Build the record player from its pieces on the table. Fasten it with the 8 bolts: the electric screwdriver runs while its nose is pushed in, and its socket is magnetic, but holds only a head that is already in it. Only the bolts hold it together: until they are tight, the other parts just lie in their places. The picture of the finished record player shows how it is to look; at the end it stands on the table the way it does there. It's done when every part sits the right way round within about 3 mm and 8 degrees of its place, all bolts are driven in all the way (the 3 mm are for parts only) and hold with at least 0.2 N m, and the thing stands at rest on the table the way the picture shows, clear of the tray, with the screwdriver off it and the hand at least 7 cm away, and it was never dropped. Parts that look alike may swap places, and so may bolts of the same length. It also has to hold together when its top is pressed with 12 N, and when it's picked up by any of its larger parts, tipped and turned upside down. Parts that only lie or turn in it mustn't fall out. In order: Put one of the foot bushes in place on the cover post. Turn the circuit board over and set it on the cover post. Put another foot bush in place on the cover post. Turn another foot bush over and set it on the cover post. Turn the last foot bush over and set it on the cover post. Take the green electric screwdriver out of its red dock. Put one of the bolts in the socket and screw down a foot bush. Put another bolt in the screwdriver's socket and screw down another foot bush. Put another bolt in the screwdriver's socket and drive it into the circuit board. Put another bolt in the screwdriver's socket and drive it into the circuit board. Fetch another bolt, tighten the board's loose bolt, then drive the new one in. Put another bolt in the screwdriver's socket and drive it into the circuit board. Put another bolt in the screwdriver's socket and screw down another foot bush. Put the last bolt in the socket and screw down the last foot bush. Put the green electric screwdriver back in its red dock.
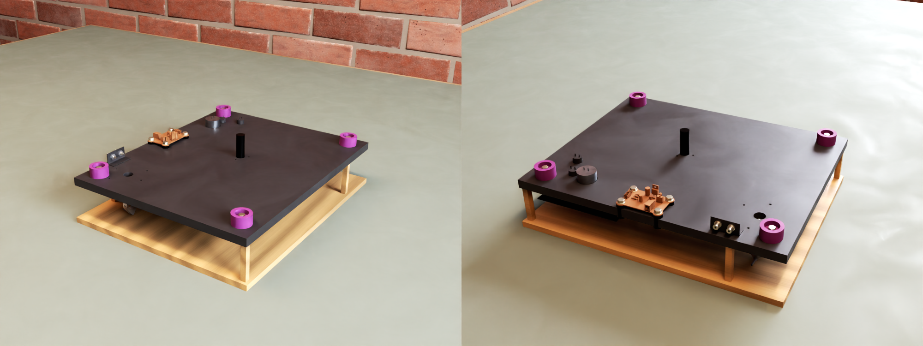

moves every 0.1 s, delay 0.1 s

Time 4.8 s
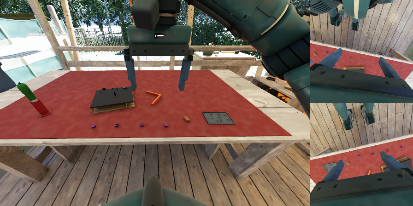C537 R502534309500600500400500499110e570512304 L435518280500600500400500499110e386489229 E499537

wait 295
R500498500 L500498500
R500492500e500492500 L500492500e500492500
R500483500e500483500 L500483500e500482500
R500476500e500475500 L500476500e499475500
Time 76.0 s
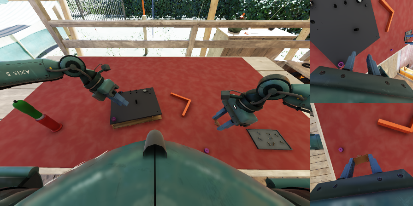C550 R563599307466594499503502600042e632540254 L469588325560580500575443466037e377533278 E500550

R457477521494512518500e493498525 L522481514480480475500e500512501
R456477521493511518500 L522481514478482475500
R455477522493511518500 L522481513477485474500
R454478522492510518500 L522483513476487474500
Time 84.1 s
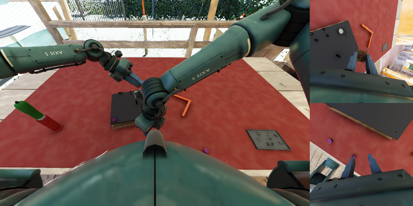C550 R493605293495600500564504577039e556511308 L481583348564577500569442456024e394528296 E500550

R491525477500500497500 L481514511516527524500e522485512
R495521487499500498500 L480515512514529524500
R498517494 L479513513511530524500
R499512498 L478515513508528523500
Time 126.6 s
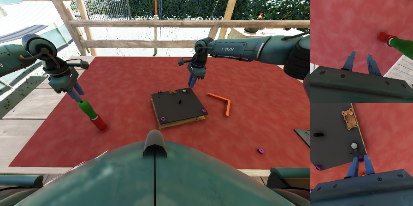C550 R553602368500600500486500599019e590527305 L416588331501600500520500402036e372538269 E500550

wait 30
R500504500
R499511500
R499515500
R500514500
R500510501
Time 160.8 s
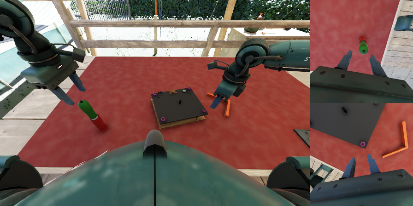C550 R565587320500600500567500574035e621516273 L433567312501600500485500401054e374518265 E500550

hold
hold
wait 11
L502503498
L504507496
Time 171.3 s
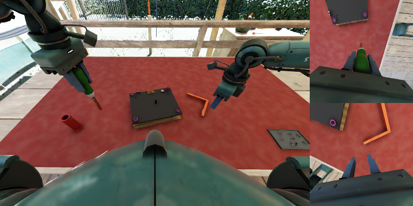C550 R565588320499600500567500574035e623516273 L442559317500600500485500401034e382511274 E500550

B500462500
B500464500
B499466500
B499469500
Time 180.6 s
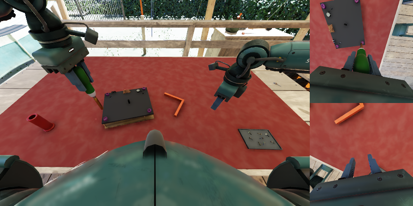C550 R568588319500600500569500572038e625520269 L445557318505600500487501401034e382510275 E500550

R538510485500510500490 L544483509499495485500
R542514483500512500500e519530460 L550484512499494483500e515493516
R544517483500512500495 L553484514498493482500
R547519482500512500500 L555485515498492481500
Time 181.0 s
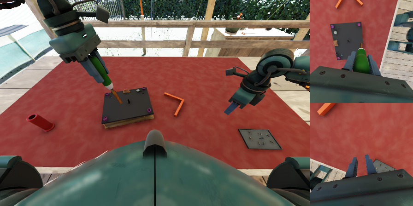C550 R584593312499600500580500560020e633531252 L464551322526596500495501400034e388508282 E500550

R546520483499512499495 L553487514498493481500
R544522482499513499500 L549490512498494482500e515502516
R541523483500512500496 L541493510498495485500
R539525484500511500500 L531496507498496489500
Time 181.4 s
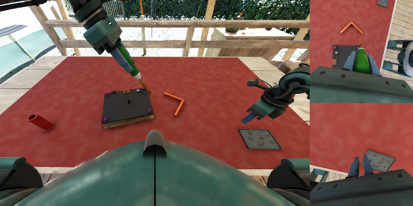C550 R603602305499600500589501545010e635541235 L486546327550586500505497400034e395508290 E500550

R534525486500509499500 L519498504499498493500
R524524490500507499500 L508499501
R514521495e500497495 L501499500
R507519498500502500500 L499499500500500499500
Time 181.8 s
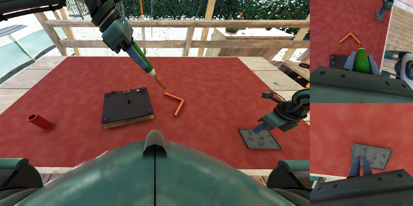C550 R615612300499600500594501534010e634543228 L493545329557582500507495400034e396509292 E500550

R503514500500501500503
hold
R500501500500500500496
hold
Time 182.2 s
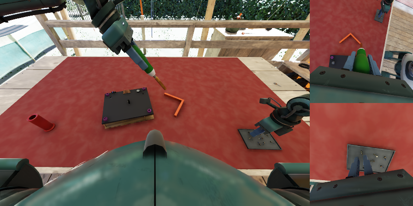C550 R616618299499600500595501533013e634543229 L493546329558582500507495400034e396510291 E500550

hold
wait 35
R500501501500499500500
R502504502500496499500
R503508503500494499500
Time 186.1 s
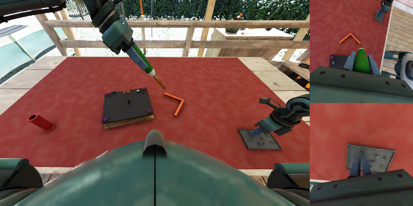C550 R617618300500600500594500535008e634543230 L493546329558582500507495400034e396510291 E500550

R503510503500496500500
R501509502
hold
R500501500
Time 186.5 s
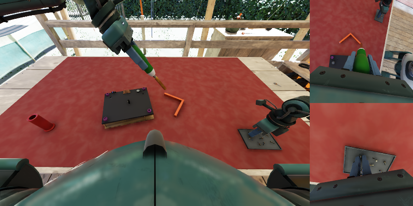C550 R617622301500600500592500538008e635542232 L493546329558582500507495400034e396510291 E500550

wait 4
R500501500
R500502500
R500502499
R500502499
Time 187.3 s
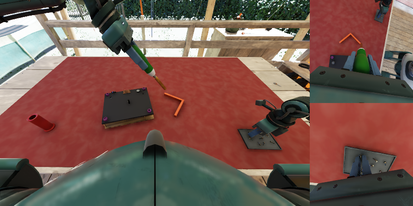C550 R617622301500600500592500538008e635542232 L493546329558582500507495400034e396510291 E500550

R500503499
R500503500
R500500500
hold
hold
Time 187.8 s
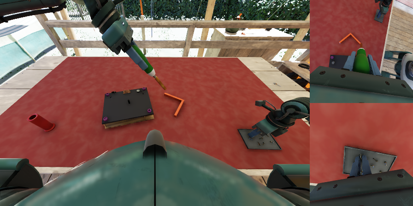C550 R617622300500600500592500538008e635542232 L493546329558582500507495400034e396510291 E500550

hold
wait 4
R500501500500500500492
hold
hold
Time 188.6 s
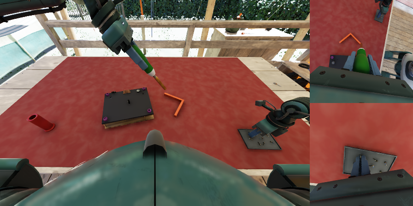C550 R617622300500600500592500538002e635542232 L493546329558582500507495400034e396510291 E500550

hold
hold
hold
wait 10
R500497500500499500500 L502502500
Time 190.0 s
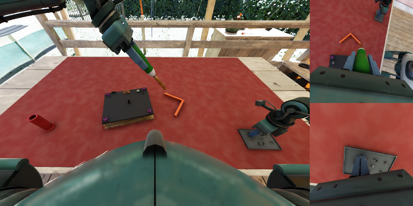C550 R617622300500600500592500538002e635542232 L493546329558582500507495400034e396510291 E500550

R499490501 L505507499
R493483503501497502500 L510514499
R482479505500494505500 L515520499
R470477508500490508500 L516522499
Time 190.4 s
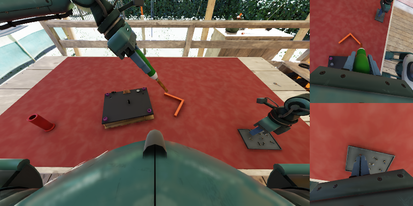C550 R614616302497600500590503543002e635542231 L497551329558582500507495400034e398511294 E500550

R460477512501486510500 L513519499
R454478513502484511500 L510515500
R451481514503483512500 L509512500
R450483515503483513500 L507509500
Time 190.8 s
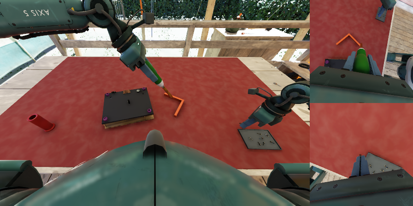C550 R596607307482598500577514562002e635539239 L502559328558582500507495400034e402513297 E500550

R449484515504482513500
R450484515505482513500
R450486514506483513500
R451487514507484513500 L500499500
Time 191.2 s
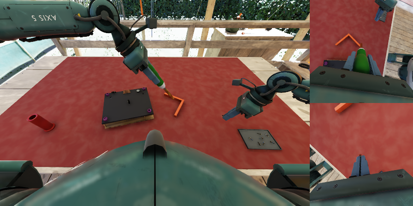C550 R574601313464593500555522580002e633536251 L503560328558582500507495400034e402513297 E500550

R450488515508484513500e492490529
R449489516509484513500
R449489517510484513500
R450491516510485513500
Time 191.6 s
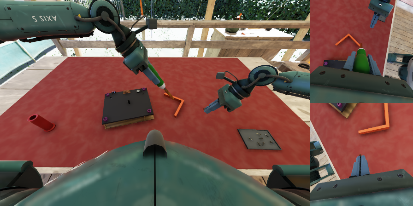C550 R553596320447585500530519593002e629533264 L503560328558582500507495400034e402513298 E500550

R450492515511485514500
R452494513511486513500e485503528
R456496512511488511500 Le501499499
R464497511509491509500
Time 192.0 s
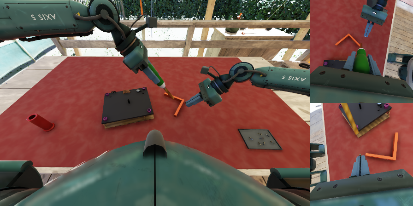C550 R532592326433574500508507599002e623532276 L503559328558582500507495400034e402513297 E500550

R473498508507494507500
R484500505504496505500
hold
R499500501
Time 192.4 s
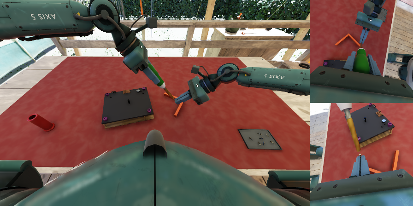C550 R524592328428569500501501600002e620535281 L503560328558582500507495400034e402513297 E500550

hold
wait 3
R500500500501500500500
hold
hold
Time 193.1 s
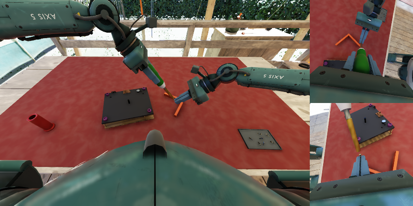C550 R524592328428569501501500600002e620535281 L503559328558582500507495400034e402513297 E500550

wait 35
L501501500
L502503501
L503504501
L503504500
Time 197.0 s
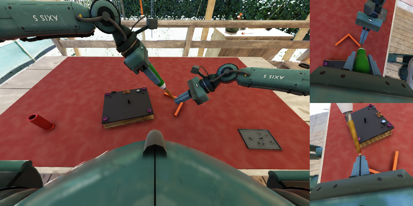C550 R524592328428569501501500600002e620535281 L503561329558582500507495400034e403513298 E500550

L503503500
L502503500
L502502500
L501502499
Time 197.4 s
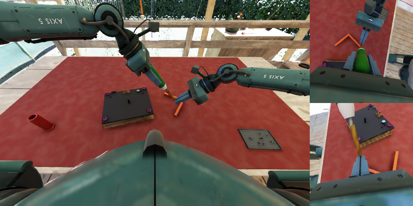C550 R524592328428569501501500600002e620535281 L504562329558582500507495400034e404514299 E500550

R500499499 L501501500
hold
hold
hold
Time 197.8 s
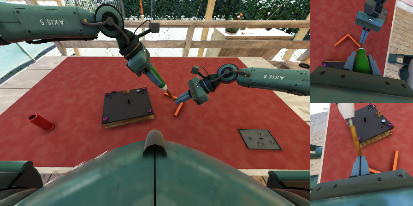C550 R525592328428569501501500600002e620535281 L505562329558581499507495400034e404514299 E500550

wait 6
L500500500
R500499500
hold
hold
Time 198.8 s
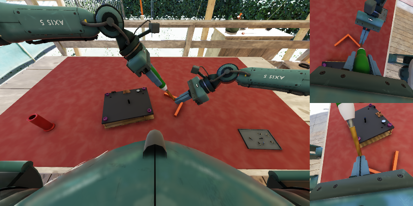C550 R525592328428569501501500600002e620535281 L505562329558581500507495400034e404514299 E500550

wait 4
L500500500498497500500
L501500500495493500500
L501500500491487501500
L501500500487481501500
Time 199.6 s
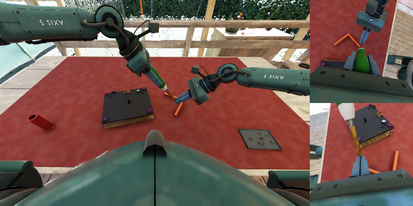C550 R525592328428569501501500600002e620535281 L505562329558581499513490401034e404513299 E500550

L501500500484477500500
L500500500483475500500
L500500500483474500500
L501500500482474500500e504487497
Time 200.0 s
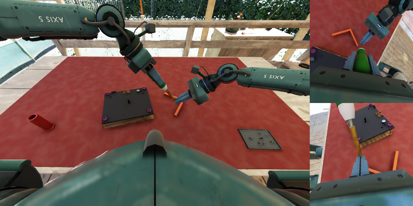C550 R525592328428569501501500600002e620535281 L505563329558582500545468417034e405510297 E500550

L501500500482474500500
L501500500482474500500
L501500500483475500500
L501500500483476500500
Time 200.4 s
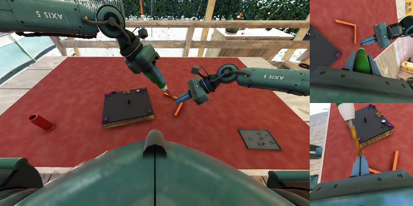C550 R525593328428569501501500600001e620535281 L505563329558582500571450450034e406505296 E500550

L501500500489485500500
L501500500499498499500
L501500500504505499500
hold
